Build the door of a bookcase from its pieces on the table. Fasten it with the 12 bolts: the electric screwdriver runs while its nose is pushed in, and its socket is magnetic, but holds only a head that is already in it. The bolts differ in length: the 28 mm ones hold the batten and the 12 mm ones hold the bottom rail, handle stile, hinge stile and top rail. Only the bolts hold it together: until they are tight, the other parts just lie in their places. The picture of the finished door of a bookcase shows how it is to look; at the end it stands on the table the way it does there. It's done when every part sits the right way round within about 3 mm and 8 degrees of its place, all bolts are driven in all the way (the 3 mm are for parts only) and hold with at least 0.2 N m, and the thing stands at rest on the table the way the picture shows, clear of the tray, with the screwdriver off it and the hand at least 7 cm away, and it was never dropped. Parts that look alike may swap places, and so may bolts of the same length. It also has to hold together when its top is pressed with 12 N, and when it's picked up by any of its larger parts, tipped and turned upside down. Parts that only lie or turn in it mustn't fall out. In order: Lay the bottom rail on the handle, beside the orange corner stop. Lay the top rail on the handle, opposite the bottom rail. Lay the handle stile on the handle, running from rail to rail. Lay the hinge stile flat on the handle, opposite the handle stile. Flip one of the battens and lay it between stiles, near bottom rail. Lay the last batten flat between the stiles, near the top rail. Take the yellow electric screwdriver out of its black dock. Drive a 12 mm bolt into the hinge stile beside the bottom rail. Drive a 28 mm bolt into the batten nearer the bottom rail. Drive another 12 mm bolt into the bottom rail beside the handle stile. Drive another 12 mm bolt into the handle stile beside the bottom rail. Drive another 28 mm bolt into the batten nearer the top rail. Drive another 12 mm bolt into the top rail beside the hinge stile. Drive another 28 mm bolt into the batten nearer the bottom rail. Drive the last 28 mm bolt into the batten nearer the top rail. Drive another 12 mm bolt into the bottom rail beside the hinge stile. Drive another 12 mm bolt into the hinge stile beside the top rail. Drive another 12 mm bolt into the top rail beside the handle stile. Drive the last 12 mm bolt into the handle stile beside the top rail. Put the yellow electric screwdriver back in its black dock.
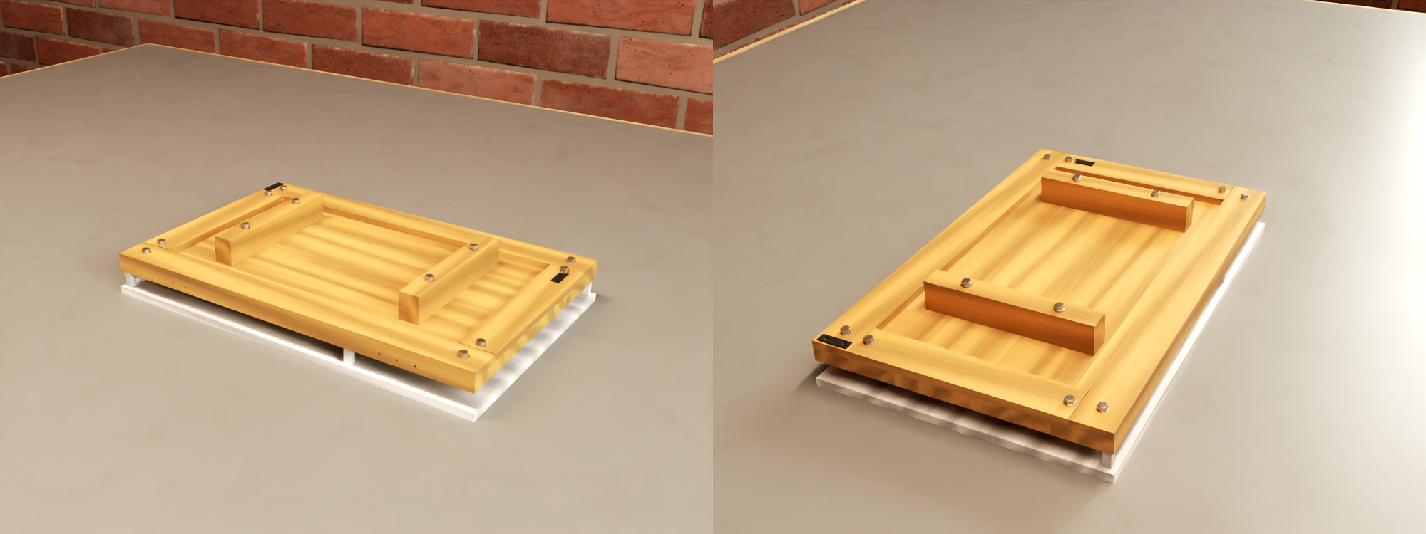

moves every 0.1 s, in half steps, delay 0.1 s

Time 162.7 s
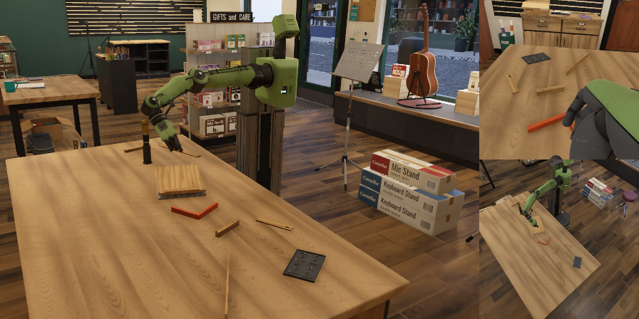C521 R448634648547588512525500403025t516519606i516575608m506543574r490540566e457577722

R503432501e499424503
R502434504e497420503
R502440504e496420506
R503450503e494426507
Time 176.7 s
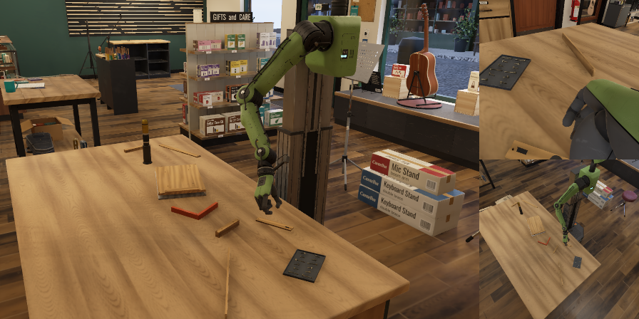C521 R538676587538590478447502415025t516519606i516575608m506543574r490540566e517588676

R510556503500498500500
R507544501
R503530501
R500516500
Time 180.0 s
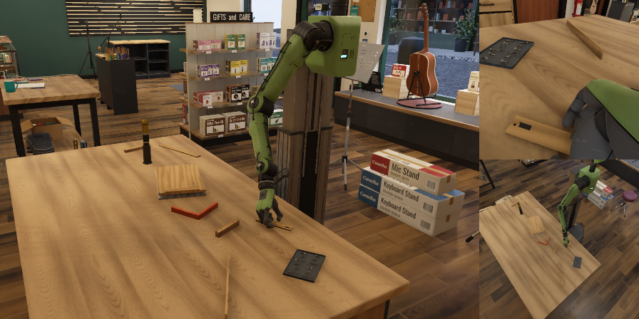C521 R540688587538590478448502415025t516519606i516575608m506543574r490540566e528597673

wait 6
Rt501505500i500496500
Ri501495500
hold
Ri500495500
Ri500495500
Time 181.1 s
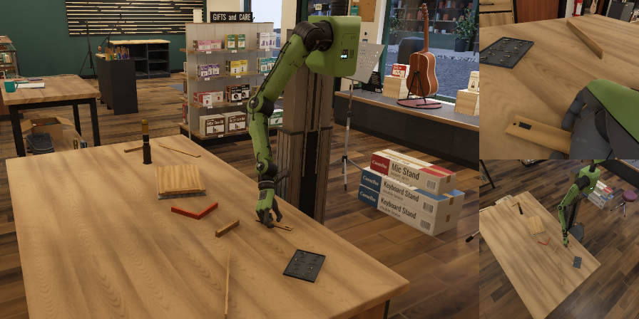C521 R540688587538590478448502415018t517523606i517570607m506543574r490540566e528597673

Rt500502500i500495500
Rt500503500i500495500
Rt500504500i500495500
Rt501504500i501495500
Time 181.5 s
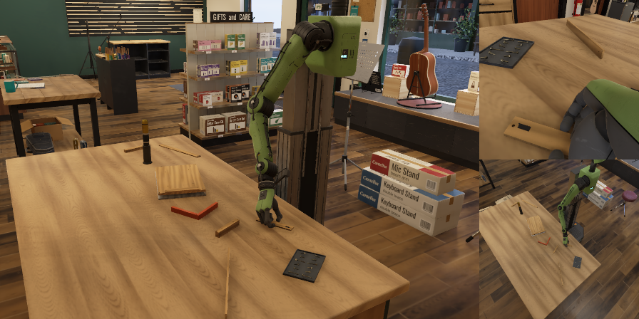C521 R540688587538590478448502415013t517525606i517565608m506543574r490540566e528597673

Rt500500499i500499499
Rt500502499i501497498m500500499r500500499
R500500500t500504498i501495497m500500497r500500497
Rt500505498
Rt500506497i501492497m500500497r500500497
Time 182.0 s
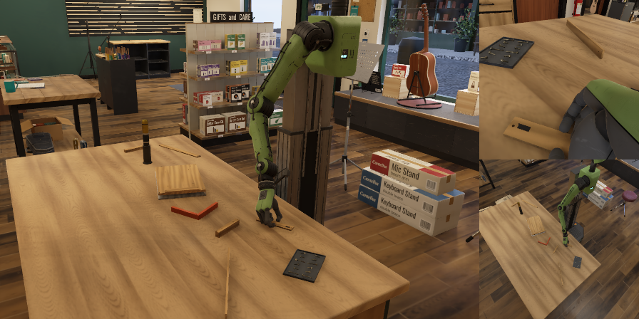C521 R540688587539590478448502415012t517527607i518564608m506543573r490540564e528597673

Rm500500497r500500497
Ri501492497m500500497
Rm500500497r500501497
Rm500500497r500501497
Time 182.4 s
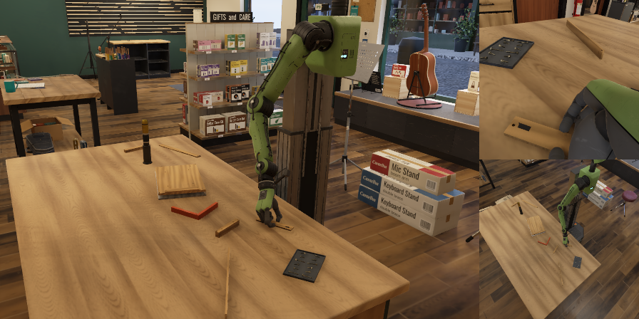C521 R540688587539590478448502415011t517527607i518564608m506543569r490540561e528597673

Rm500500497
Rm500500497r500501498
Rm500501498
Rm500501498
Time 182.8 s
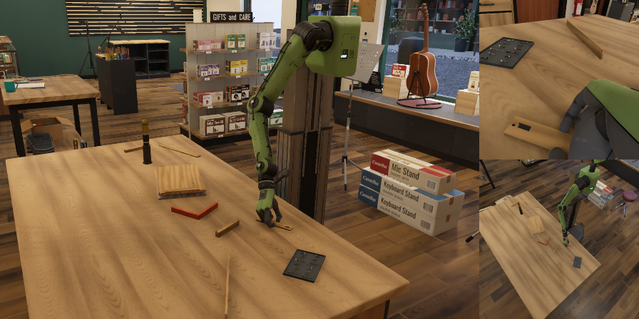C521 R540688587538590478448502415011t517527607i518564608m506543565r490542557e528597673

Rr500501499
Rm500501499
Rr500501499
hold
R500498500
R500494500
R500490500
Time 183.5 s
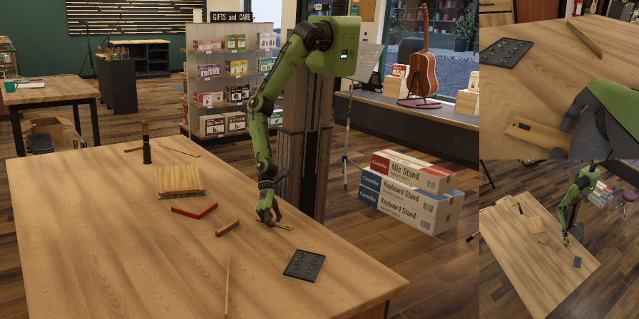C521 R540688587538590478448502415012t517528607i517565608m506545563r490543556e528597673

R500484500
R502474499
R500464500
R501454502t500505498
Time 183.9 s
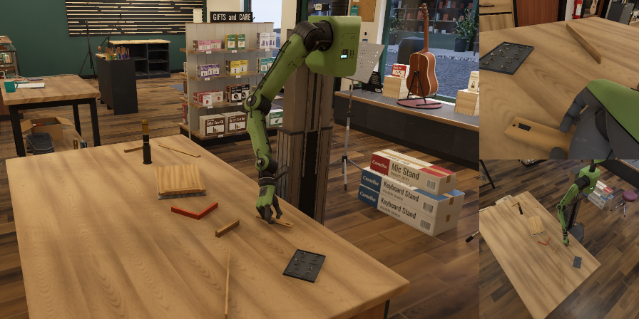C521 R540684587538590478448502415012t517528607i517565608m506545563r490543556e525595674

R498444501
R490446502503508501500
R473464502507520501500
R458480504509530501500
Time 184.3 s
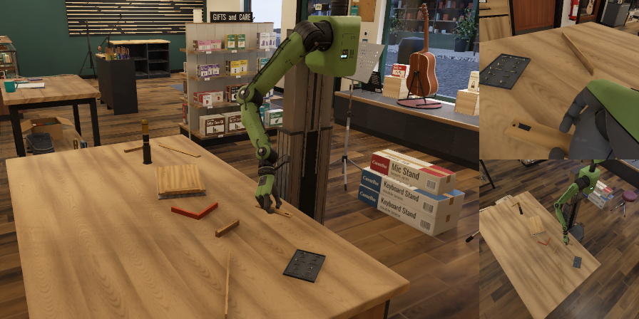C521 R538673587537590478444503417012t517527607i517564608m506545563r490543556e517588676

R450490505509536501500
R450492505508538503500
R453492506506538504500
R456492507506538504500
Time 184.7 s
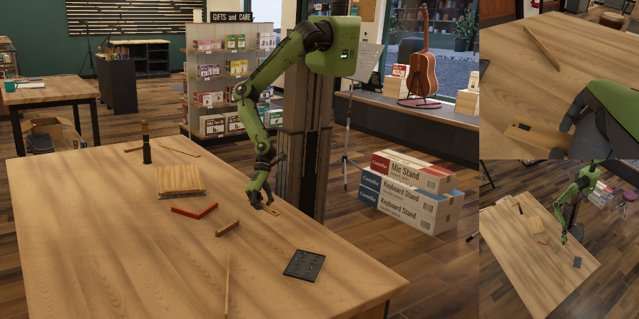C521 R528671588530592475425506434012t517527607i517564608m506545563r490543556e513584675

R456494507503538503500
R456494507502536504500
R457494507502536504500
R460494508500538506500
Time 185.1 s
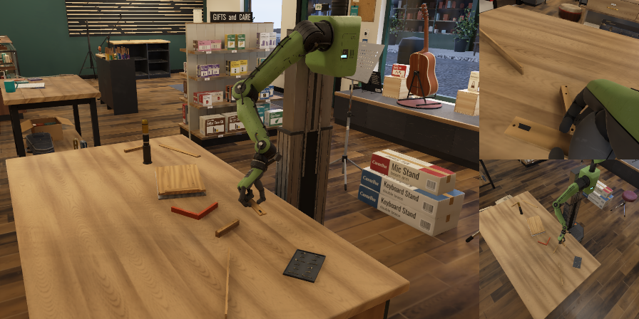C521 R518670589520593470410506457012t517527607i517564608m506545563r490543556e512583674

R461494510500538506500t499505497
R463496511498538505500
R463496509498538505500
R464496508498536505500
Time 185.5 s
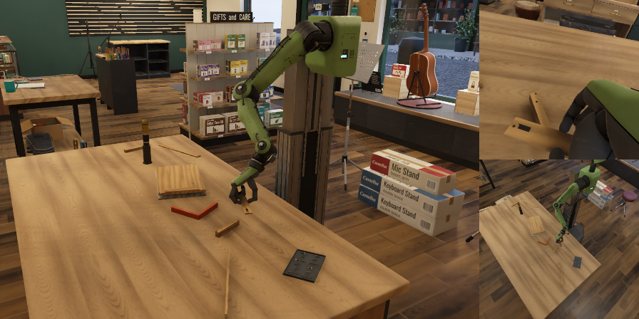C521 R510669591508593465402502483012t517528607i517564608m506545563r490543556e513584672

R465496510499536507500
R468494511497538508500
R468494511497538508500
R470494510497536508500
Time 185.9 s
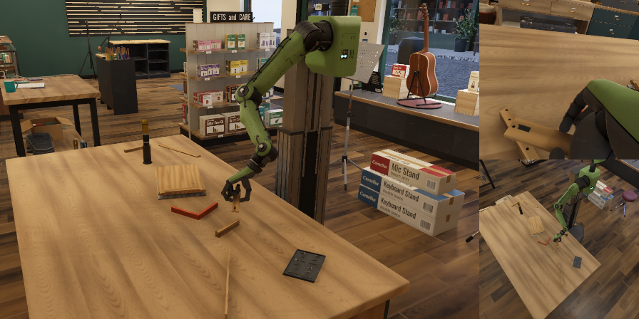C521 R502668593494593463401497510012t517528607i517564608m506545563r490543556e515586670

R470496512497536508500
R473496513494536507500
R476494514495538509500
R477494514497536508500
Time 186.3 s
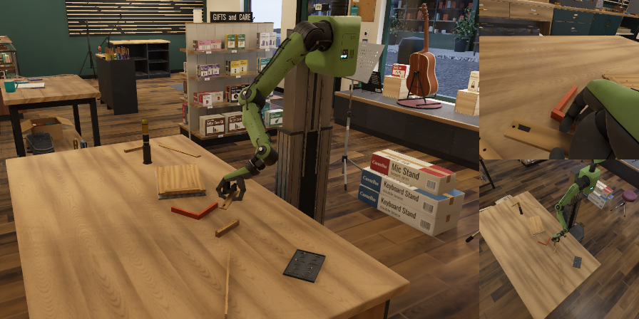C521 R495667595479591463407493535012t517528607i517564608m506545563r490543556e518588667

R481494512497534508500
R486494512497528508500
R491494510498524505500
R495496509500516504500
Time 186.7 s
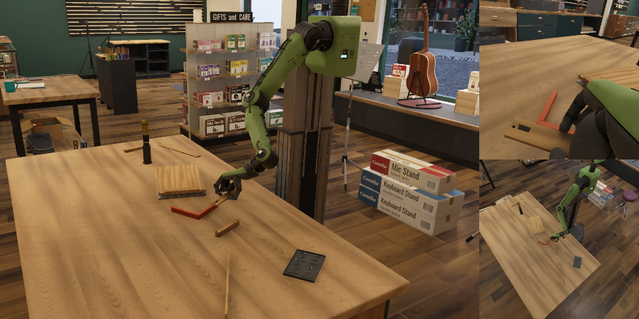C521 R491666598466588467418489556012t517528607i517564608m506545563r490543556e522590663

R498498505499508503500
hold
hold
hold
hold
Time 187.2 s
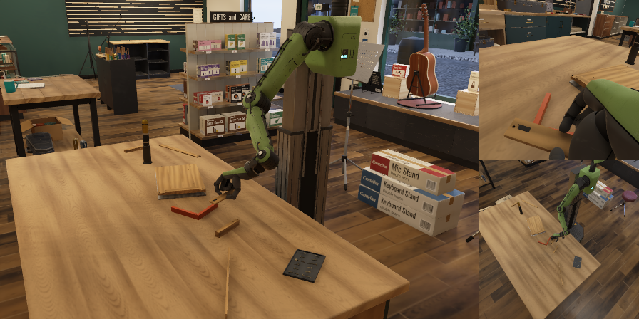C521 R491666599463588469421489560012t517528607i517564608m506545563r490543556e523591661

B496500500
B485500500
B469500500
B458500500
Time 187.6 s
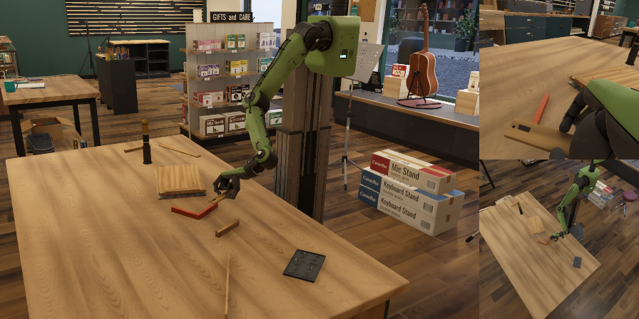C521 R489666601463588469421488560012t517528607i517564608m506545563r490543556e522591663

B455500499
B462500499
B478500500
R503502492 B493500497
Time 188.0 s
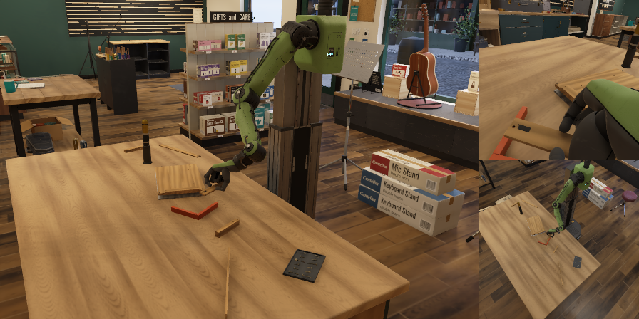C521 R480666618464588468421489560012t517528607i517564608m506545563r490543556e514591679

R498504496501502502500 B501500488
R484506513502506504500 B501500474
R467508535500508506500 B501500461
R457510548500510506500 B500500449
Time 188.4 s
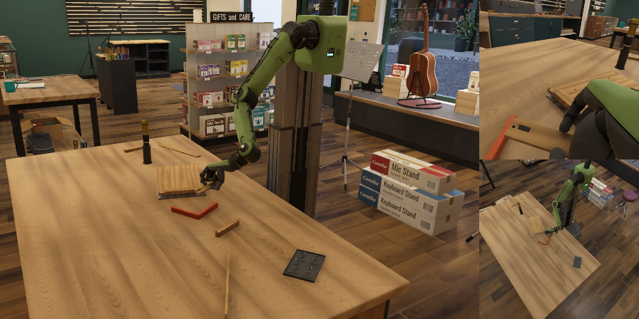C521 R473667625459587472426487566012t517528607i517564608m506545563r490543556e511590683

R461512548500510506500 B500500440
R470510543500508506500 B500500432
R478508535500506506500 B500500426
R481506532500506504500 B500500422
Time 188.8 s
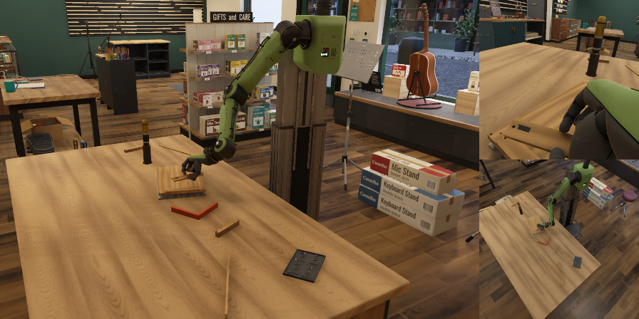C521 R448669658450585483444483581012t517528607i517564608m506545563r490543556e502590700

R487506527 B500500420
R493504520501504502500 B500500419
B500500422
R504496494500500500500 B500500427
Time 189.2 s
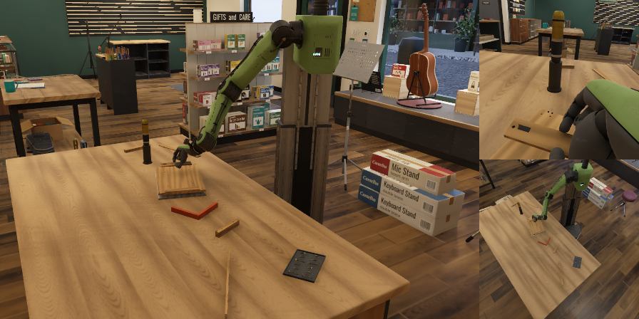C521 R432670699446584498468482593012t517528607i517564608m506545563r490543556e495590723

R507494484499498498500 B500500434
R505494474499496498500 B500500444
R504492464498494496500 B500500454
R505490455498492496500 B500500465
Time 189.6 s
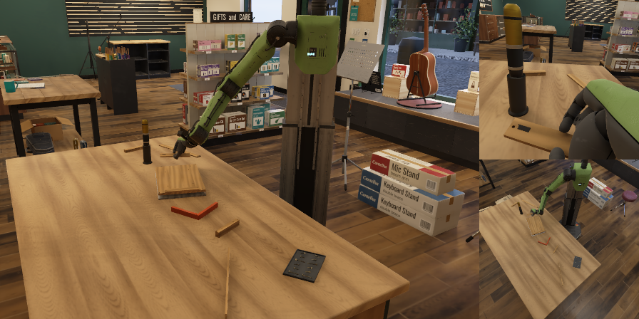C521 R428669725447585506483483597012t517528607i517564608m506545563r490543556e494590742

R505488448496492495500 B500500478
R504486442496490495500 B500500490
R504488442496490495500
R505490455496492495500
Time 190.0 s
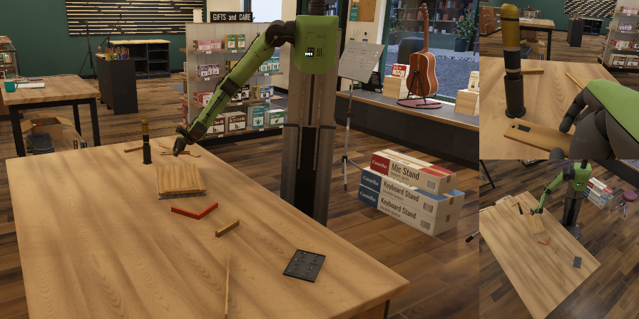C521 R428667724450587503482486597012t517528607i517564608m506545563r490543556e494590747

R505494470497494497500
R502496484
hold
R501500497
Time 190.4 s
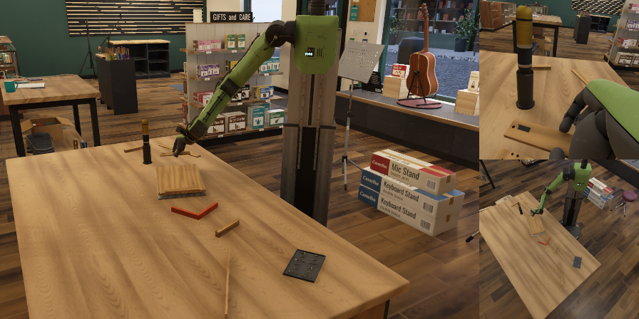C521 R429666718452588500478489597012t517528607i517564608m506545563r490543556e494590745

hold
hold
R501500502
R500500500
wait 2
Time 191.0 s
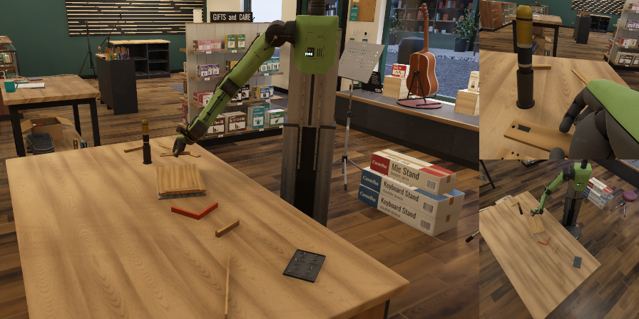C521 R429666718452588499478489597012t517528607i517564608m506545563r490543556e494591745

hold
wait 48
R502510499497500499500
R501528497491500499500
R503544497487500499500
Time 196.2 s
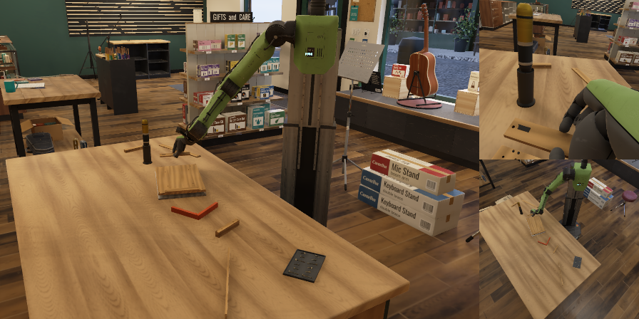C521 R429667717452588498478490597012t517528607i517564608m506545563r490543556e494591744

R505552496484500498500
R505548496486500497500
R504538498490500497500
R502524499495500498500
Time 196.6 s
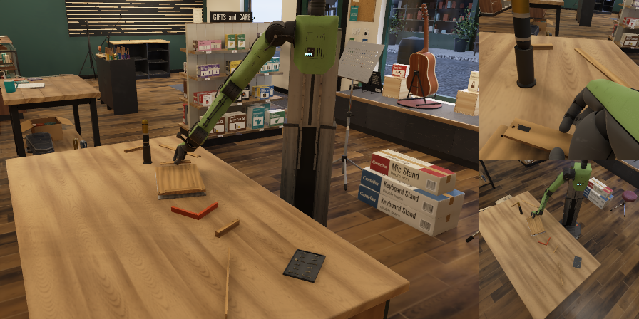C521 R429677716454588489478500598012t517528607i517564608m506545563r490543556e497593742

R502514499
R499508498497500499500
R500506500
hold
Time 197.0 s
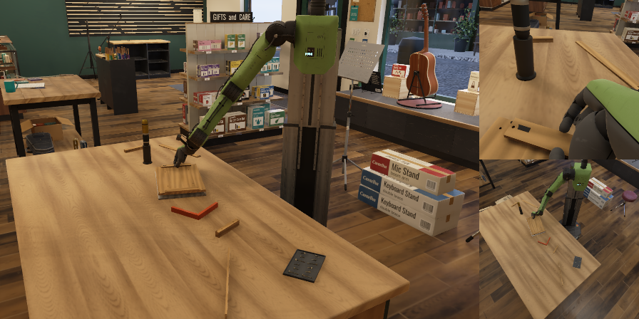C521 R429680716455588487478503598012t517528607i517564608m506545563r490543556e498594740

R500502500
hold
hold
hold
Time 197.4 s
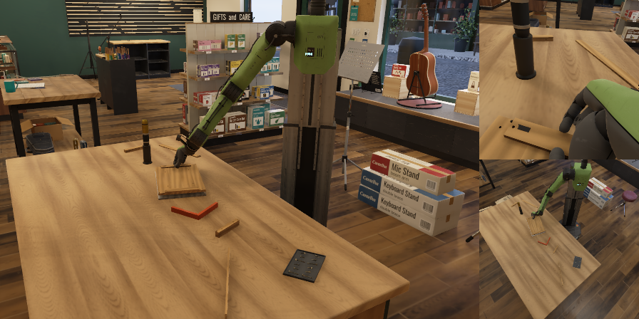C521 R429681716455588487478503598012t517528607i517564608m506545563r490543556e498595740

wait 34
Ri502492496
hold
hold
Ri501492496
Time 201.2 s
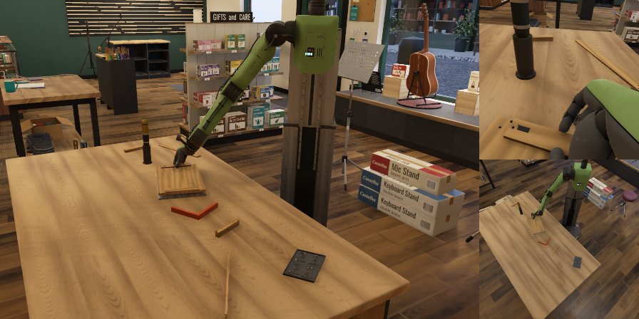C521 R429681716455588487478503598012t517528607i518564608m506545563r490543556e498594740

Rt500505497
hold
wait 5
R500502500
Rt500503498i501496498
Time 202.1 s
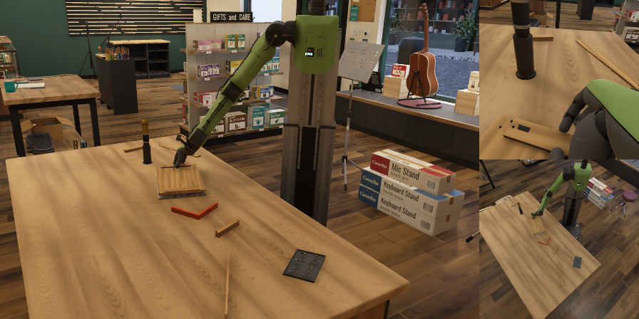C521 R429681716455588487478503598012t517527607i518564608m506545563r490543556e498594740

Rt501500500i500499500
Rt500498500i500502500
Rt499497500i499503500
Rt499495500i499505500
Rt499492500i499509500m500499504r500499503
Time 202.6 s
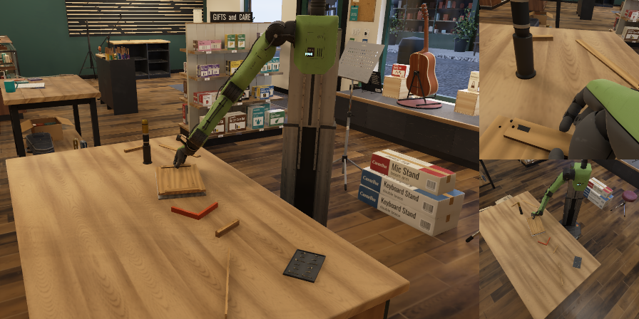C521 R429681716455588487478503598015t517526607i518566608m506545563r490543556e498595739

Rt500495500m500498507r500498506
Rt500497499m500498507r500497507
Ri500501499m500500506r500499506
Rm500501505r500500504
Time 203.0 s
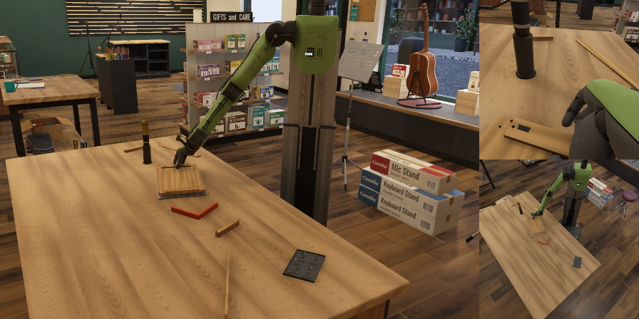C521 R429681716455588487478503598024t516519607i517575608m506543569r490541561e498595739

hold
Rr500500502
hold
hold
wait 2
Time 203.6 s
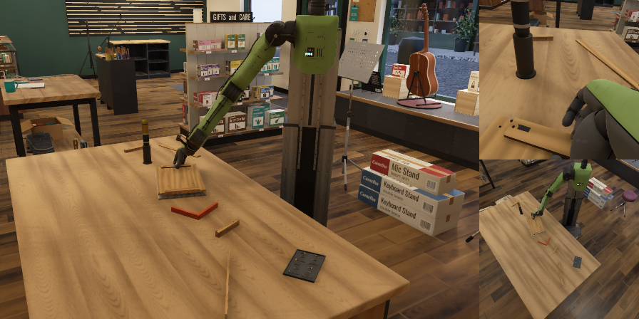C521 R429681716455588487478503598025t516519606i517574607m506544574r490540566e498595739

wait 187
R500488500501498502500
R500470500502498506500
R501458493502494506500
R508454482502484504500
R512458471502474499500
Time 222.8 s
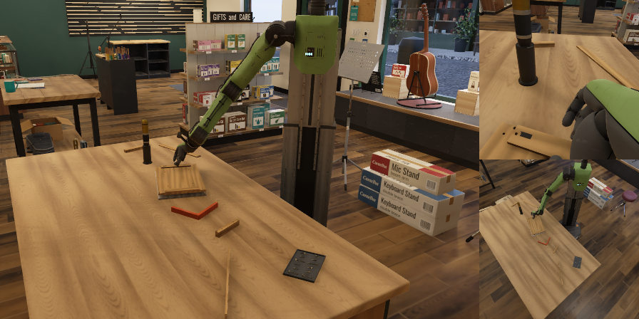C521 R429676716453587487476502597025t516519606i517574607m506544574r490540566e497593744

R515464463503466497500
R518468460502462495500
R520468459502462495500
R522470459504462494500
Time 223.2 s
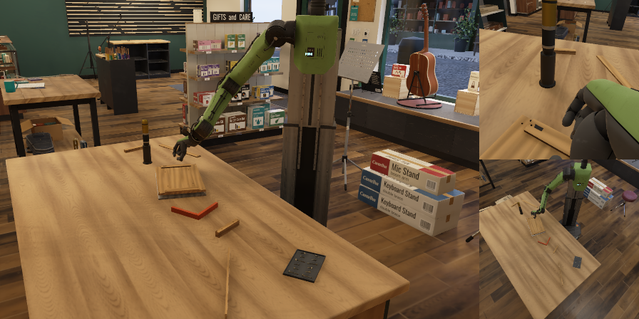C521 R433668708458588478455501589025t516519606i517574607m506544574r490540566e495589752

R524468458504462494500
R524468458503462497500
R526468457501462497500
R526468457501462497500
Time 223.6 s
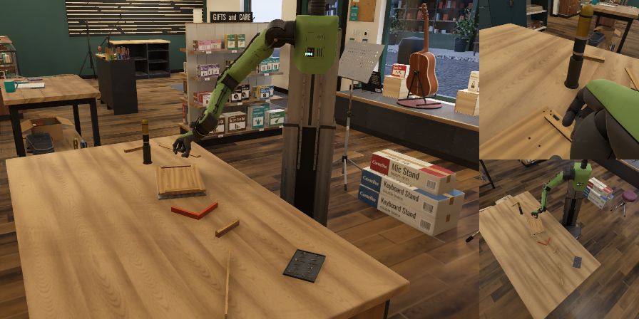C521 R438661700468590471433500574025t516519606i517574607m506544574r490540566e493585757

R526470459501462497500
R526470457499462498500
R526470457499462498500
R526468457498462501500
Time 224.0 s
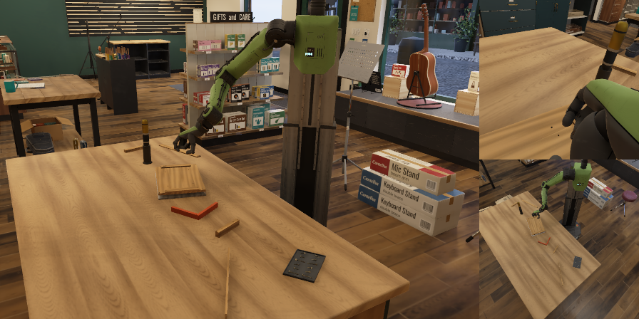C521 R444655691479591464415501553025t516519606i517574607m506544574r490540566e490580760

R525468455498462501500
R525470455498462501500
R524470453496462502500
R524468453496462502500
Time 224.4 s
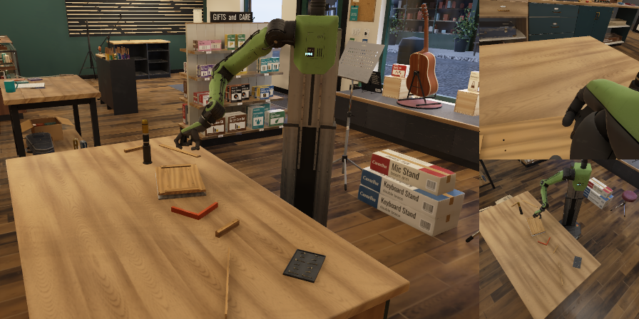C521 R449648681489590459404501528025t516519606i517574607m506544574r490540566e486575762

R527466454497462503500
R526468457495464504500
R526470459494466502500
R523474467496472502500
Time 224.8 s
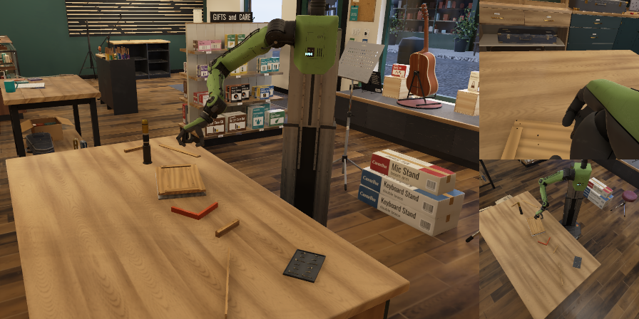C521 R455641672498589455400499501025t516519606i517574607m506544574r490540566e482569761

R520480475496478502500
R511488485498486501500
R506494493
R501498497500498500500
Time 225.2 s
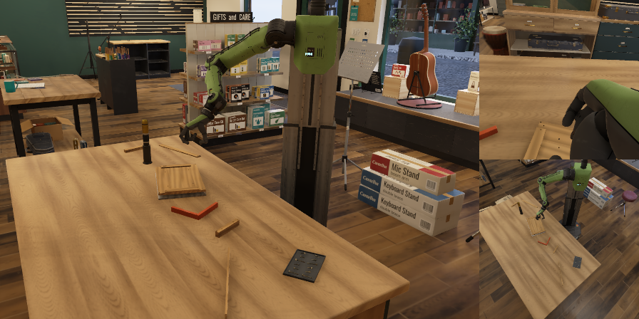C521 R459637666505588453401497485025t516519606i517574607m506544574r490540566e479566760

hold
hold
hold
R502500499 B500500504
R507500491500498500500 B500500513
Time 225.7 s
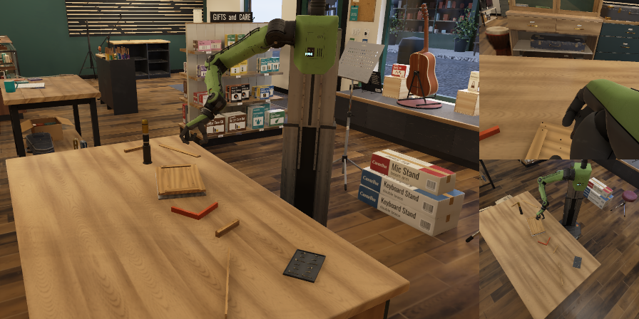C521 R459637666505588453401497484025t516519606i517574607m506544574r490540566e479566760

R516500476499494503500 B500500527
R526502459499492503500 B500500540
R536502451499490503500 B500500551
R538502450499490503500 B500500560
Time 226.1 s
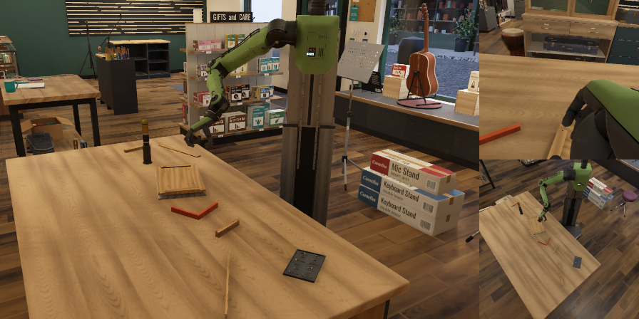C521 R468637653509588453404496474025t516519606i517574607m506544574r490540566e482572752

R536500457499492503500 B500500569
R531500466498492501500 B500500575
R528500473498494501500 B500500579
R523500482500496500500 B500500580
